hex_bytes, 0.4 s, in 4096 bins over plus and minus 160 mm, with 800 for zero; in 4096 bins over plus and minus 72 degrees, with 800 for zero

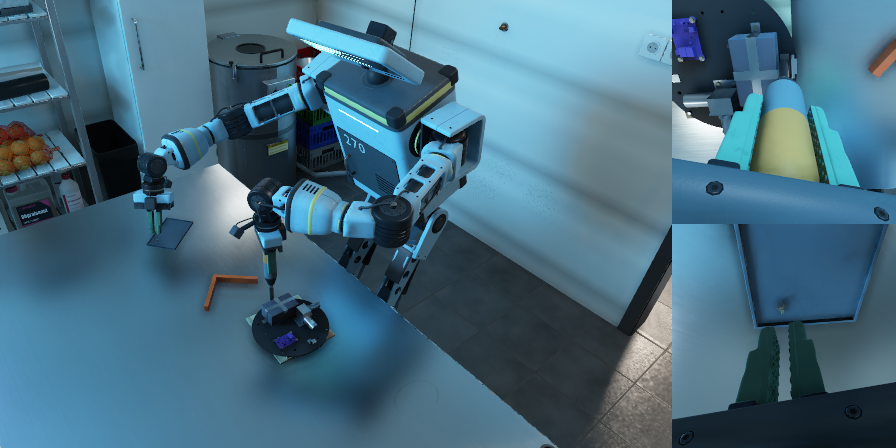R -518 1065 1355, 0 94 -34, 100 0 0, 10. L -127 942 1074, 3 100 -5, -34 5 94, 34. Base. Camera 1113, 3 60 80, 100 -5 0

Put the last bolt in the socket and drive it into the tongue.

8367FA92F80B800820E90800800800800800800FFF800800800
